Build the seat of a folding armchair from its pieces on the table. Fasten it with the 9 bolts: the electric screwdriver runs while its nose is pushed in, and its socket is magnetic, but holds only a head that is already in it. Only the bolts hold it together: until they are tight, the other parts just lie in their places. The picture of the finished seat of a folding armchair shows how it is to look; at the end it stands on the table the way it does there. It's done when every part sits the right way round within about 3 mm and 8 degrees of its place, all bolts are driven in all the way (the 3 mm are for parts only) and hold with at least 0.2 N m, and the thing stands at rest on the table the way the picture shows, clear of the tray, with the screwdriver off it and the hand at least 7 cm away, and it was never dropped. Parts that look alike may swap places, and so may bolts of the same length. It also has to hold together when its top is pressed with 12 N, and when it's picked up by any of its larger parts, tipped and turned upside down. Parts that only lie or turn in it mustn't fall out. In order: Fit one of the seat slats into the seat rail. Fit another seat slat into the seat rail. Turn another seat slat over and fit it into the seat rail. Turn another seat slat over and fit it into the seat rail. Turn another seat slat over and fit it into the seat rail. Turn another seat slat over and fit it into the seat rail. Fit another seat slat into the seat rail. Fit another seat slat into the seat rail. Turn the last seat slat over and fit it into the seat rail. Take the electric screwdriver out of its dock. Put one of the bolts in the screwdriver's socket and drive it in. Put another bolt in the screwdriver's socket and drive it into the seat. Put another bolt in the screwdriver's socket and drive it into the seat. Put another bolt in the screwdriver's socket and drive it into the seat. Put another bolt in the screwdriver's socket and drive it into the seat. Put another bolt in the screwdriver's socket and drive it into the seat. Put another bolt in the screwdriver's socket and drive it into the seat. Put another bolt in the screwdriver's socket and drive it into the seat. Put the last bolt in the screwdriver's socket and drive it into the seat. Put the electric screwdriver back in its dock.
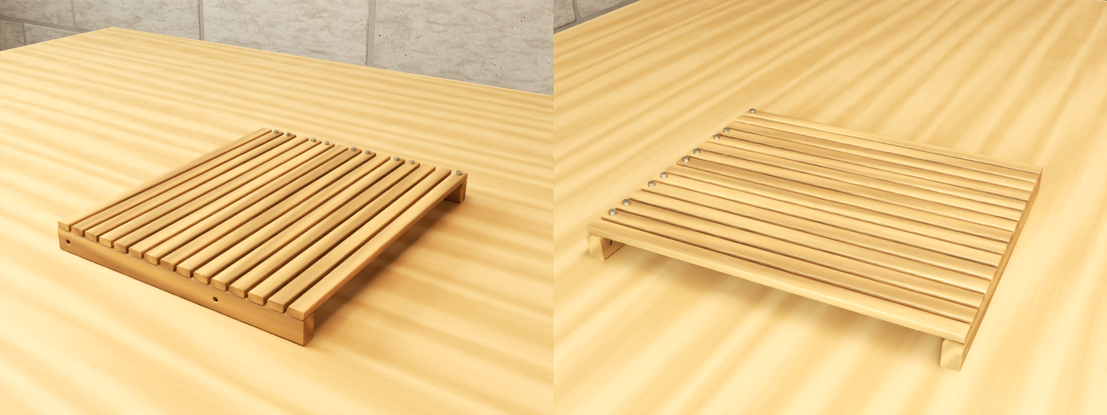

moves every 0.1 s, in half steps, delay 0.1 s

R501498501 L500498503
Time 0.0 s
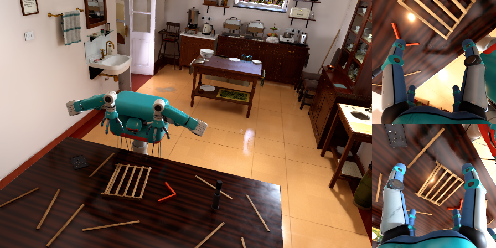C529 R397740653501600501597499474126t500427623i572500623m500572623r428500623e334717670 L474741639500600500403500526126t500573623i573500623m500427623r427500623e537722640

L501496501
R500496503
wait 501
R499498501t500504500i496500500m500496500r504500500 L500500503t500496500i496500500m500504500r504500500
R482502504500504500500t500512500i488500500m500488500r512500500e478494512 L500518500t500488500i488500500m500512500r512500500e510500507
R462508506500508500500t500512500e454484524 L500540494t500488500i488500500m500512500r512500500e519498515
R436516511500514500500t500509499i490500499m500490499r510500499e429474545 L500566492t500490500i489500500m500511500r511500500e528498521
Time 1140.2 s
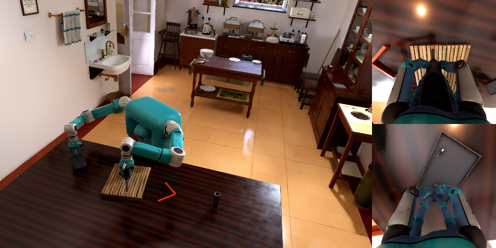C529 R328814673514599496403513482012t500488623i513500623m500513623r487500623e328775746 L433779582496600499424496436022t500520623i519500622m500484621r485500622e504744589

R508496506510586507500e493486504 Lt498480489i470496479m492530478r530496478
R508496506510586507500 Lt498480489i470496479m492530478r530496478
R507498504507584507500 Lt498479489i470496479m492530478r530496478
R508496503505582509500 Lt498479488i470496478m492530478r530496478
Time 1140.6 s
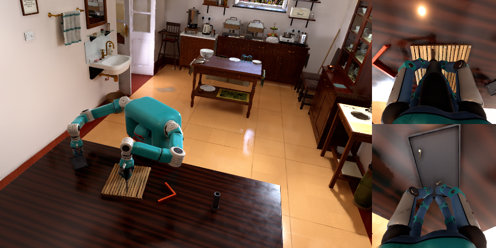C529 R329814674508600498408508537012t500488623i513500623m500513623r487500623e327774746 L433779582497600498424496436022t500520623i519500622m500484621r485500622e504744589

R507496504504574507500 Lt498479488i469496478m492530478r530496478
R506496503503554506500 Lt498479488i469496478m492530478r530496478
R503498503501534504500 Lt498479488i469496478m492530478r530496478
R503496503500516503500 Lt498479488i469496478m492530478r530496478
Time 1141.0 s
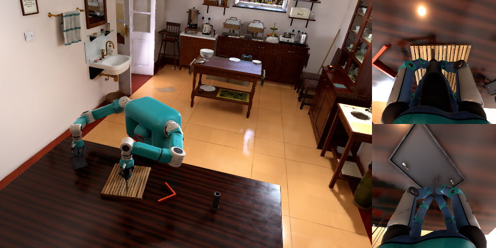C529 R330814674501600499445501584012t500488623i513500623m500513623r487500623e328777745 L433778582497600498424496436022t500520623i519500622m500484621r485500622e504744589

R503496503500504500500 Lt498479488i469496478m492530478r530496478
Lt498479488i469496478m493530478r530496478
Lt498479488i469496478m493530478r530496478
Lt498479488i469496478m493530478r530496478
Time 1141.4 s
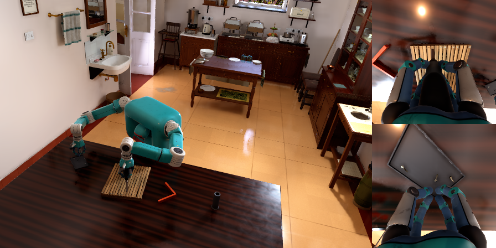C529 R331814674501600499451501587012t500488623i513500623m500513623r487500623e328777745 L433779582497600498424496436022t500520623i519500622m500484621r485500622e504744589

Lt498479488i469496478m493530478r530496478
Lt498479488i469496478m493530478r530496478
Lt498479488i469496478m493530478r530496478
Lt498479488i469496478m493530478r530496478
Lt498479488i469496478m493530478r530496478
Lt498479488i469496478m493530478r530496478
Lt498479488i469496478m493530478r530496478
Lt498479488i469496478m493530478r530496478
Lt498479488i469496478m493530478r530496478
Lt498479488i469496478m493530478r530496478
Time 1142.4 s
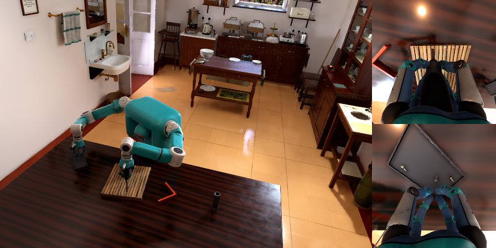C529 R331814674501600499451501587012t500488623i513500623m500513623r487500623e328777745 L433779582497600498424496436022t500520623i519500622m500484621r485500622e504744589

Lt498479488i469496478m493530478r530496478
Lt498479488i469496478m493530478r530496478
Lt498479488i469496478m493530478r530496478
Lt498479488i469496478m493530478r530496478
Lt498479488i469496478m493530478r530496478
Lt498479488i469496478m493530478r530496478
Lt498479488i469496478m493530478r530496478
Lt498479488i469496478m493530478r530496478
Lt499479488i469496478m493530478r530496478
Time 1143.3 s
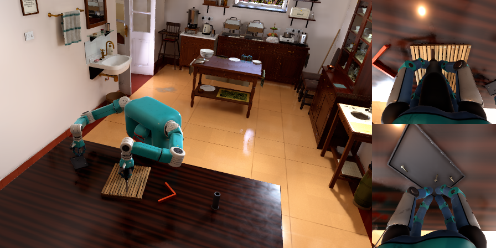C529 R331814674501600499451501587012t500488623i513500623m500513623r487500623e328777745 L433779582497600498424496436022t500520623i519500622m500484621r485500622e504744589

Lt499479488i469496478m493530478r530496478
Lt499479488i469496478m493530479r530496478
Lt499479488i469496478m493530479r530496478
Lt499479488i469496478m493530479r530496478
Lt499479488i469496478m493530479r530496478
Lt499479488i469496478m493530479r530496478
Lt499479488i469496478m493530479r530496478
L500496500t499479488i469496478m493530479r530496478
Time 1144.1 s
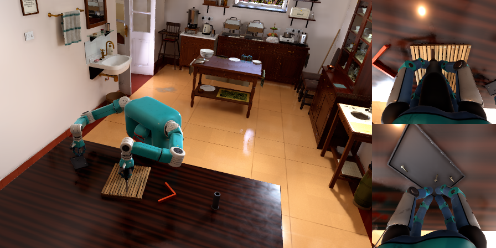C529 R331814674501600499451501587012t500488623i513500623m500513623r487500623e328777745 L433779582497600498424496436022t500520623i519500622m500485621r485500622e504744589

L497502497t499479488i469496478m493530479r530496478
L496508496t499479488i469496478m493529479r530496478
L499510499t499479488i469496478m493529479r530496478
L501506504t499479488i469496478m493529479r530496478
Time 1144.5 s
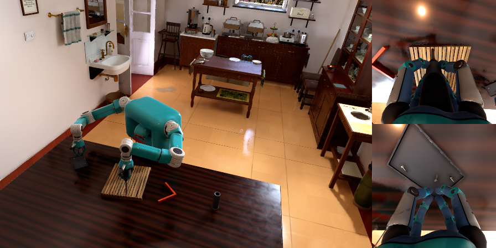C529 R331814674501600499451501587012t500488623i513500623m500513623r487500623e328777745 L432780581497600498424496435022t500520623i519500622m500484621r485500622e504745589

L503502506t499479489i469496478m493529479r530496479
L501500504t499479489i469496478m493529479r530496479
Lt499479489i469496478m493529479r530496479
Lt499479488i469496478m493529479r530496479
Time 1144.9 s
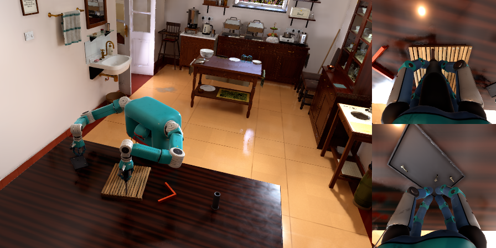C529 R331814674501600499451501587012t500488623i513500623m500513623r487500623e328777745 L432782582497600498424496436022t500520623i519500622m500484621r485500622e504746589

Lt499479488i469496478m493529479r530496479
Lt499479488i469496478m493529479r529496479
Lt499479488i469496478m493529479r529496479
Lt499479488i469496477m493529479r530496478
Lt499479488i469496477m493529479r530496478
Lt499479488i469496478m493529479r529496479
Lt499479488i469496478m493529479r529496479
Lt499479488i469496477m493529479r530496478
Lt499479488i469496477m493529479r530496478
Lt499479488i469496477m493529479r529496478
Lt499479488i469496478m493529479r529496479
Lt499479488i469496477m493529479r529496478
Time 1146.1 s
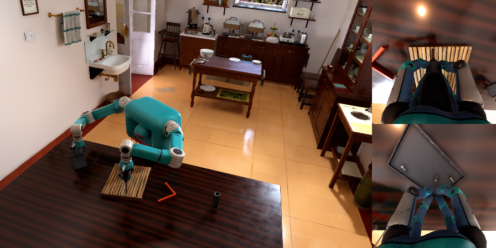C529 R331814674501600499451501587012t500488623i513500623m500513623r487500623e328777745 L432782582497600498424496436022t500520623i519500622m500485621r485500622e504746589

Lt499479488i469496477m493529479r530496478
Lt499479488i469496477m493529479r530496478
Lt499479488i469496477m493529479r529496479
Lt499479488i469496477m493529479r529496479
Lt499479488i469496477m493529479r529496478
Lt499479488i469496477m493529479r530496478
Lt499479488i469496477m493529479r529496478
L501496501t499479488i469496477m493529479r529496479
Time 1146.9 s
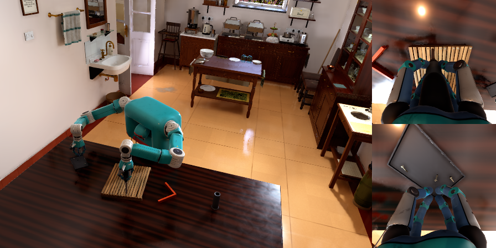C529 R331814674501600499451501587012t500488623i513500623m500513623r487500623e328777745 L432782582497600498424496436022t500520623i519500622m500485621r485500622e504746589

Lt499479488i468496477m493529479r529496479
L503498503t499479488i468496477m493529479r529496478
L501500504t499479488i468496477m493529479r529496478
Lt499479488i468496477m493529479r529496479
L500498503t499479488i468496477m493529479r529496479
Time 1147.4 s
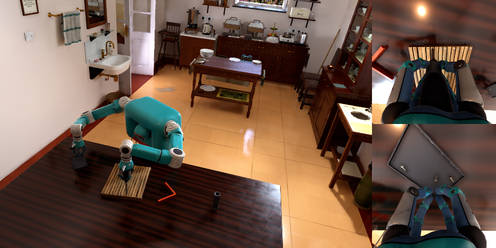C529 R331814674501600499451501587012t500488623i513500623m500513623r487500623e328777745 L432782582497600498424496436022t500520623i519500622m500485621r485500622e504746589

L501498501t499479488i468496477m493529479r529496479
L501500501t499479488i468496477m493529479r529496479
L501500501t499479488i468496477m493529479r529496479
L503500503t499479488i468496477m493529479r529496479
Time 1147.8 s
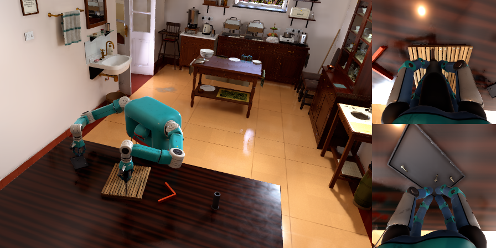C529 R331814674501600499451501587012t500488623i513500623m500513623r487500623e328777745 L432783582496600498424496436022t500520623i519500622m500485621r485500622e504746589

L503502503t499479488i468496477m493529480r529496479
Lt499479488i468496477m493529480r529496479
L501502501t499479488i468496477m493529480r529496479
Lt499479488i468496477m493529480r529496479
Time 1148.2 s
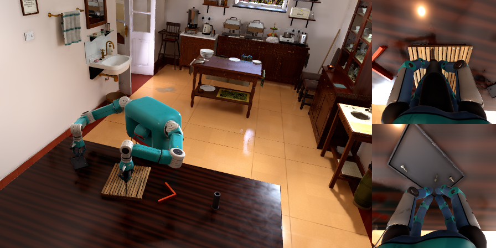C529 R331814674501600499451501587012t500488623i513500623m500513623r487500623e328777745 L432783582496600498424496436022t500520623i519500622m500485621r485500622e504746589

Lt499479488i468497477m493529480r529496479
Lt499479488i468497477m493529480r529496479
Lt499479488i468497477m493529480r529496479
Lt499479488i468497477m493529480r529496479
Lt499479488i468497477m493529480r529496479
L501494501t499479488i468497477m493529480r529496479
L503488500t499479488i468497477m493529480r529496479
Lt499479488i468497477m493529480r529496479
L501490501t499479488i468497477m493529480r529496479
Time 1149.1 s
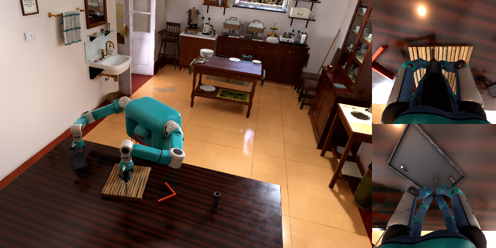C529 R331814674501600500451501587012t500488623i513500623m500513623r487500623e328777745 L432783582497600498424496436022t500520623i519500622m500485621r485500622e504746589

Lt499479488i468497477m493529480r529497479
L500494500t499479488i468497477m493529480r529497479
Lt499479488i468497477m493529480r529497479
Lt499479488i468497477m493529480r529497479
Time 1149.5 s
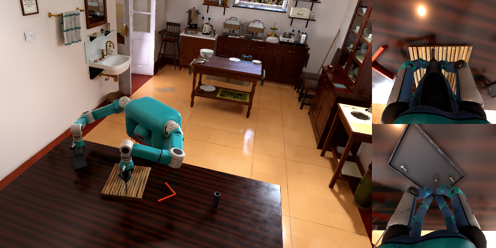C529 R331814674501600499451501587012t500488623i513500623m500513623r487500623e328777745 L432782582497600498424496436022t500520623i519500622m500485621r485500622e504746589

Lt499479488i468497477m493529480r529497479
Lt499479488i468497477m493529480r529497479
Lt499479488i468497477m493529480r529497479
Lt499479488i468497477m493529480r529497479
Lt499479488i468497477m493529480r529497479
Lt499478488i468497477m493529480r529497479
Lt499478488i468497477m493529480r529497479
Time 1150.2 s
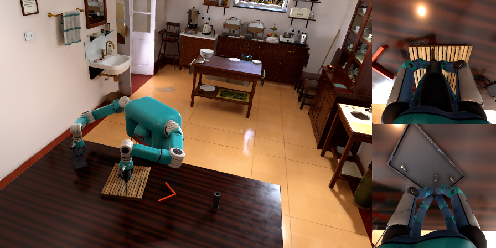C529 R331814674501600499451501587012t500488623i513500623m500513623r487500623e328777745 L432782582497600498424496436022t500520623i519500622m500484621r485500622e504746589

Lt499478488i468497477m493529480r529497479
Lt499479488i468497477m493529480r529497479
Lt499478488i468497477m493529480r529497479
Lt499478488i468497477m493529480r529497479
Lt499478488i468497477m493529480r529497479
Lt499478488i468497477m493529480r529497479
Lt499478488i468497477m493529480r529497479
Lt499478488i468497477m493529480r529497479
Lt499478488i468497477m493529480r529497479
Lt499478488i468497477m493529480r529497479
Lt499478488i468497477m493529480r529497479
Lt499478488i468497477m493529480r529497479
L501496501t499478487i468497476m494529480r529497479
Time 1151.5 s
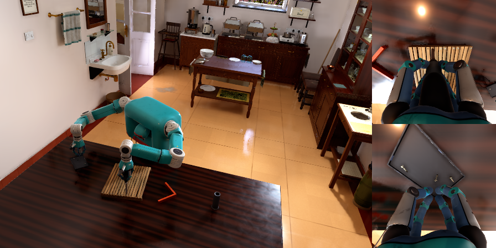C529 R331814674501600499451501587012t500488623i513500623m500513623r487500623e328777745 L432782582497600498424496436022t500520623i519500622m500484621r485500622e504746589

Lt499478487i468497476m494529480r529497479
L501498501t499478487i468497476m494529480r529497479
Lt499478488i468497476m494529480r529497479
L501498504t499478488i468497476m494529480r529497479
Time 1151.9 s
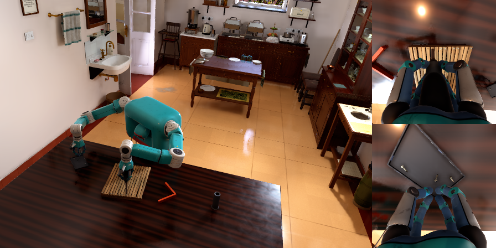C529 R331814674501600499451501587012t500488623i513500623m500513623r487500623e328777745 L432782582497600498424496436022t500520623i519500622m500484621r485500622e504746589

L501498504t499478487i468497476m494529480r529497479
L500500503t499478487i468497476m494528480r529497479
L501500501t499478487i468497476m494528480r529497479
L501500501t499478487i468497476m494528480r529497479
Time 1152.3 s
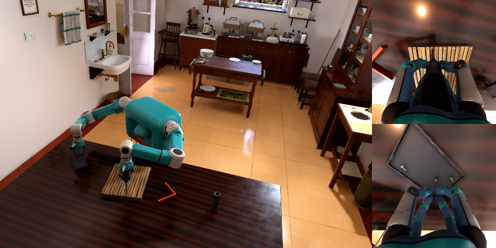C529 R331814674501600499451501587012t500488623i513500623m500513623r487500623e328777745 L432783582497600498424496436022t500520623i519500622m500484621r485500622e504746589

L501502501t499478487i468497476m494528480r529497479
Lt499478487i468497476m494528480r529497479
Lt499478487i468497476m494528480r529497479
Lt499478487i468497476m494528480r529497479
Lt499478487i468497476m494528480r529497479
Lt499478487i468497476m494528480r529497479
Lt499478487i468497476m494528480r529497479
Lt499478487i468497476m494528480r529497479
L503496500t499478487i468497476m494528480r529497479
L501490499t499478487i468497476m494528480r529497479
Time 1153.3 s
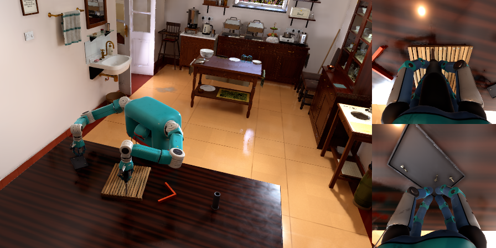C529 R331814674501600499451501587012t500488623i513500623m500513623r487500623e328777745 L432783582496600498424496436022t500520623i519500622m500484621r485500622e504746589

L501488499t499478487i468497476m494528480r529497479
Lt499478487i468497476m494528480r529497479
R501496501 L501492501t499478487i468497476m494528480r529497479
Lt499478487i468497476m494528480r529497479
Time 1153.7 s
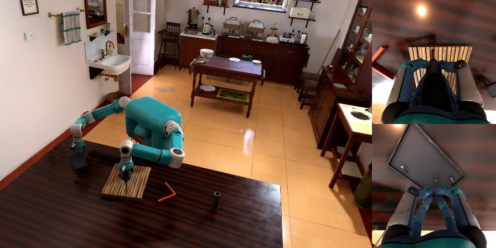C529 R331814674501600499451501587012t500488623i513500623m500513623r487500623e328777745 L432782582497600498424496436022t500520623i519500622m500484621r485500622e504746589

Lt499478487i468497476m494528480r529497479
Lt499478487i467497476m494528480r529497479
Lt499478487i467497476m494528480r529497479
Lt499478487i467497476m494528480r529497479
Lt499478487i467497476m494528480r529497479
Lt499478487i467497476m494528480r529497479
Lt499478487i467497476m494528480r529497479
Lt499478487i467497476m494528480r529497479
Lt499478488i467497476m494528481r529497480
Lt499478488i467497476m494528481r529497480
Lt499478488i467497476m494528481r529497480
Lt499478487i467497475m494528480r529497479
Lt499478487i467497475m494528480r529497479
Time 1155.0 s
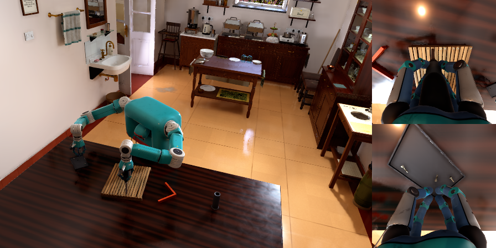C529 R331814674501600499451501587012t500488623i513500623m500513623r487500623e328777745 L432782582497600498424496436022t500520623i519500622m500484621r485500622e504746589

Lt499478488i467497476m494528481r529497480
Lt499478488i467497476m494528481r529497480
Lt499478488i467497476m494528481r529497480
Lt499478487i467497475m494528480r529497479
Lt499478487i467497475m494528480r529497479
Lt499478488i467497476m494528481r529497480
Lt499478488i467497476m494528481r529497480
Lt499478488i467497476m494528481r529497480
L501496501t499478487i467497475m494528480r529497479
L501498501t499478487i467497475m494528480r529497479
L503498503t499478488i467497476m494528481r529497480
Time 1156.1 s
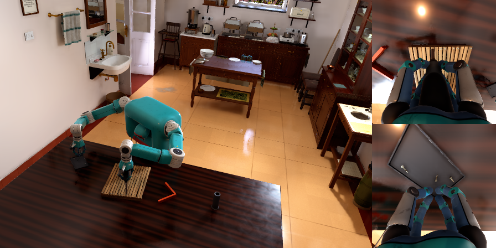C529 R331814674501600499451501587012t500488623i513500623m500513623r487500623e328777745 L432782582497600498424496436022t500520623i519500622m500484621r485500622e504746589

L501498504t499478488i467497476m494528481r529497480
L501498504t499478488i467497476m494528481r529497480
L501500501t499478487i467497475m494528480r529497479
L501500501t499478487i467497475m494528480r529497479
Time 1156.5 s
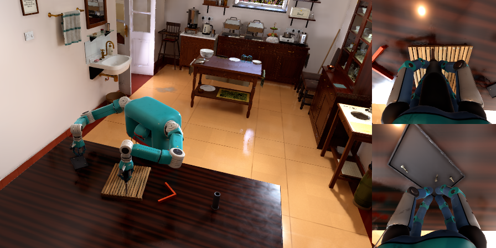C529 R331814674501600499451501587012t500488623i513500623m500513623r487500623e328777745 L432783582497600498424496436022t500520623i519500622m500484621r485500622e504746589

L501500501t499478488i467497476m494528481r529497480
L503500503t499478488i467497476m494528481r529497480
Lt499478488i467497476m494528481r529497480
Lt499478488i467497476m494528481r529497480
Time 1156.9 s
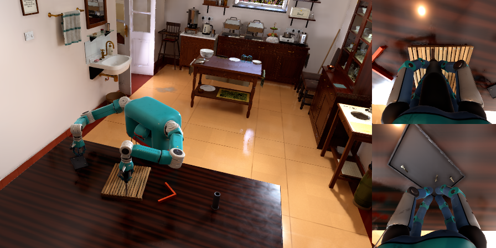C529 R331814674501600499451501587012t500488623i513500623m500513623r487500623e328777745 L432784582497600498424496436022t500520623i519500622m500484621r485500622e504746589

Lt499478488i467497476m494528481r529497480
Lt499478487i467497475m494528481r529497479
Lt499478487i467497475m494528481r529497479
Lt499478488i467497476m494528481r529497480
Lt499478488i467497476m494528481r529497480
Lt499478487i467497475m494528481r529497479
L501496501t499478487i467497475m494528481r529497479
L501498501t499478487i467497475m494528481r529497479
Lt499478487i467497475m494528481r529497480
L501498501t499478487i467497475m494528481r529497480
Lt499478487i467497475m494528481r529497479
L501498501t499478487i467497475m494528481r529497479
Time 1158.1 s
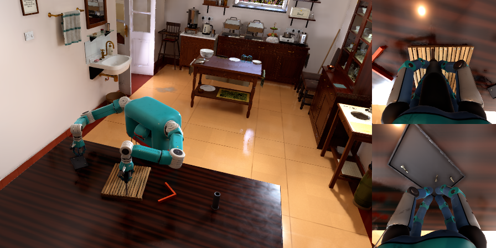C529 R331814674501600499451501587012t500488623i513500623m500513623r487500623e328777745 L432784582497600498424496436022t500520623i519500622m500484621r485500622e504747589

Lt499478487i467497475m494528481r529497480
L501498501t499478487i467497475m494528481r529497480
L501500501t499478487i467497475m494528481r529497480
L501502501t499478487i467497475m494528481r529497480
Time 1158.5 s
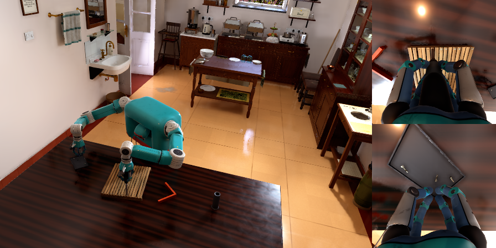C529 R331814674501600499451501587012t500488623i513500623m500513623r487500623e328777745 L432785582497600498424496436022t500520623i519500622m500484621r485500622e505747589

Lt499478487i467497475m494528481r528497480
Lt499478487i467497475m494528481r528497480
Lt499478487i467497475m494528481r528497480
Lt499478487i467497475m494528481r528497480
Lt499478487i467497475m494528481r528497480
Lt499478487i467497475m494528481r528497480
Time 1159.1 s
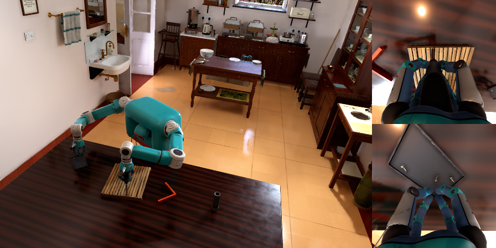C529 R331814674501600499451501587012t500488623i513500623m500513623r487500623e328777745 L432785582497600498424496436022t500520623i519500622m500484621r485500622e505747589

Lt499478487i467497475m494528481r528497480
Lt499478487i467497475m494528481r528497480
Lt499478487i467497475m494528481r528497480
Lt499478487i467497475m494528481r528497480
Lt499478487i467497475m494528481r528497480
Lt499478487i467497475m494528481r528497480
Lt499478487i467497475m494528481r528497480
Lt499478487i467497475m494528481r528497480
Lt499478487i467497475m494528481r528497480
Lt499478487i467497475m494528481r528497480
Lt499478487i467497475m494528481r528497480
Lt499478487i467497475m494528481r528497480
Lt499478487i467497475m494528481r528497480
Lt499478487i467497475m494528481r528497480
Lt499478487i467497475m494528481r528497480
Lt499478487i467497475m494528481r528497480
Lt499478487i467497475m494528481r528497480
Lt499478487i467497475m494528481r528497480
Lt499478487i467497475m494528481r528497480
Lt499478487i467497475m495528481r528497480
Lt499478487i467497475m495528481r528497480
Lt499478487i467497475m495528481r528497480
Lt499478487i467497475m495528481r528497480
Lt499478487i467497475m495528481r528497480
Lt499478487i467497475m495528481r528497480
Lt499478487i467497475m495528481r528497480
Lt499478487i467497475m495528481r528497480
Lt499478487i467497475m495528481r528497480
Lt499478487i467498475m495528481r528497480
Lt499478487i467498475m495528481r528497480
Lt499478487i467498475m495528481r528497480
Lt499478487i467498475m495528481r528497480
Lt499478487i467498475m495528481r528497480
Lt499478487i467498475m495528481r528497480
Lt499478487i467498475m495528481r528497480
Lt499478487i467498475m495528481r528497480
Lt499478487i467498475m495528481r528497480
Lt499478487i467498475m495528481r528497480
Lt499478487i467498475m495528481r528497480
Lt499478487i467498475m495528481r528497480
Lt499478487i467498475m495528481r528497480
Lt499478487i467498475m495528481r528497480
Lt499478487i467498475m495528482r528497480
Lt499478487i467498475m495528482r528497480
Lt499478487i467498475m495528481r528497480
Lt499478487i466498475m495528481r528497480
Lt499478487i466498475m495528481r528497480
Lt499478487i466498475m495528481r528497480
Lt499478487i466498475m495528481r528497480
Lt499478487i466498475m495528481r528497480
Lt499478487i466498475m495528481r528497480
Lt499478487i466498475m495528481r528497480
Lt499478487i466498475m495528481r528497480
Lt499478487i466498475m495528481r528497480
Lt499478487i466498475m495528481r528497480
Lt499478487i466498475m495528481r528497480
Lt499478487i466498474m495528481r528497480
Lt499478487i466498474m495528481r528497480
L501500501t499478487i466498474m495528481r528497480
L501502501t499478487i466498474m495528481r528497480
L501506501t499478487i466498474m495528481r528497480
L501506501t499478487i466498474m495528481r528497480
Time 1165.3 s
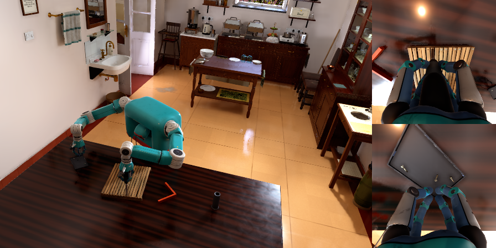C529 R331814674501600499451501587012t500488623i513500623m500513623r487500623e328777745 L432785582497600498424496436022t500520623i519500622m500484622r485500622e505747589

Lt499478487i466498474m495528481r528497480
L501506501t499478487i466498474m495528481r528497480
L500506500t499478487i466498474m495528481r528497480
L500506500t499478487i466498474m495528481r528497480
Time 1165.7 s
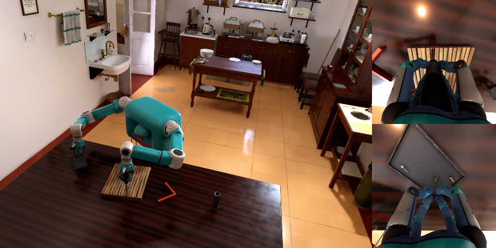C529 R331814674501600499451501587012t500488623i513500623m500513623r487500623e328777745 L432786582497600498424496436022t500520623i519500622m500484622r485500622e505747589

L501506501t499478487i466498474m495528481r528497480
L503508500t499478487i466498474m495528481r528497480
L504508502t499478487i466498474m495528481r528497480
Lt499478487i466498474m495528481r528497480
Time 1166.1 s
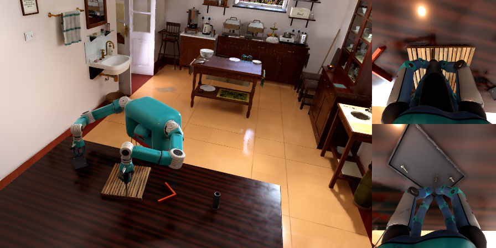C529 R331814674501600499451501587012t500488623i513500623m500513623r487500623e328777745 L432786582497600498424496436022t500520623i519500622m500484622r485500622e505748589

L501506501t499478487i466498475m495528482r528497481
L499508501t499478487i466498475m495528482r528497481
Lt499478487i466498474m495528481r528497480
Lt499478487i466498474m495528481r528497480
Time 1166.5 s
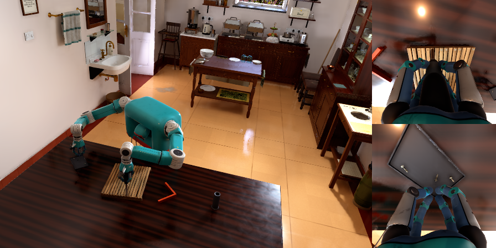C529 R331814674501600499451501587012t500488623i513500623m500513623r487500623e328777745 L432786582497600498424496436022t500520622i519500622m500484622r485500622e505748589

Lt499478487i466498474m495528481r528497480
Lt499478487i466498475m495528481r528497481
L503508500t499478487i466498475m495528481r528497481
Lt499478487i466498474m495528481r528497480
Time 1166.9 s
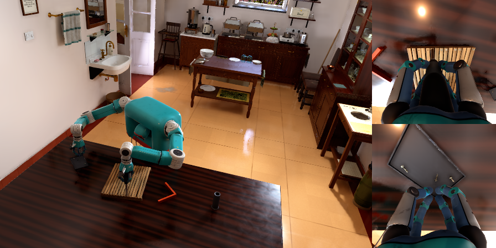C529 R331814674501600499451501587012t500488623i513500623m500513623r487500623e328777745 L432787582497600498424496436022t500520622i519500622m500484622r485500622e504748589

Lt499478487i466498474m495528481r528497480
Lt499478487i466498475m495528481r528497481
Lt499478487i466498475m495528481r528497481
Lt499478487i466498475m495528481r528498481
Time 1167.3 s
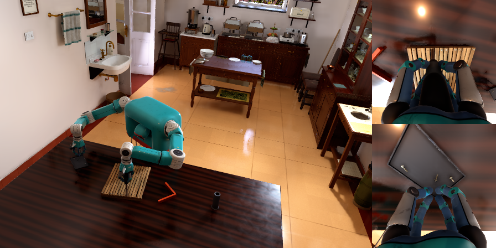C529 R331814674501600499451501587012t500488623i513500623m500513623r487500623e328777745 L432787582496600498424496436022t500520622i519500622m500484622r485500622e505748589

Lt499478487i466498475m495528481r528498481
Lt499478487i466498475m495528481r528498481
L504508504500500503500t499478487i466498475m495528481r528498481
L507510507496500507500t499478487i466498475m495528481r528498481
